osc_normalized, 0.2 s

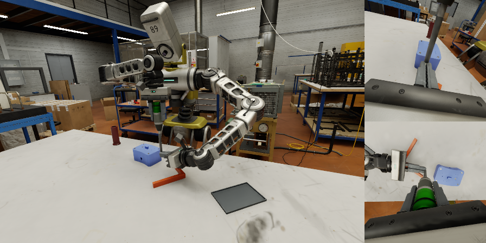R 384 103 234, 1 0 -100, 21 -98 0, 35. L 386 114 73, -24 -95 -21, -97 24 0, 2. Base. Camera 934 491 406, -86 -44 -28, -44 90 -5

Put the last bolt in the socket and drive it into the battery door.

[0.000, 0.000, 0.000, 0.000, 0.000, 0.000, 0.55, 0.000, 0.000, 0.000, 0.000, 0.000, 0.000, 1.00, 0.000, 0.000, 0.000]
